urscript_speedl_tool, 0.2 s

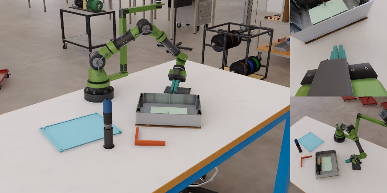R 161 756 1875, -25 64 -72, -95 0 33, 6. Camera 803, 0 39 92, 100 0 0

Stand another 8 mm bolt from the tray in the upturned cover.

speedl(in_tool([0.162, 0.007, -0.134, 0.00, 0.00, 0.00]), a=5)
rq_move(238)
